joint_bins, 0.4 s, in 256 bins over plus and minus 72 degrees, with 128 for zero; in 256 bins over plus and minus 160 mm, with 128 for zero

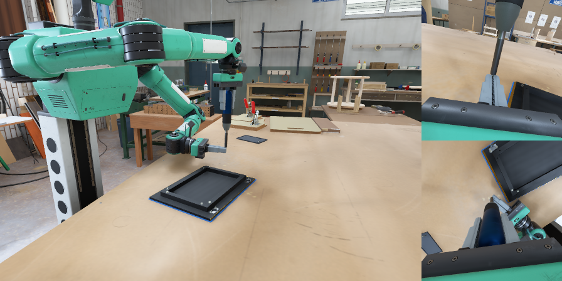R joints 96 -10 -89 71 -85 92 -75, 543 200 253, 0 0 -100, -42 -91 1, 34. L joints 28 41 -78 119 -51 -90 -85, 532 197 76, 97 25 -6, 25 -97 0, 2. Torso joints 612. Base. Camera 913 -687 391, -43 86 -28, 90 44 0

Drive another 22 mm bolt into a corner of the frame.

129 128 128 128 128 129 128 0 128 128 128 128 128 128 128 0 128 128 128 128
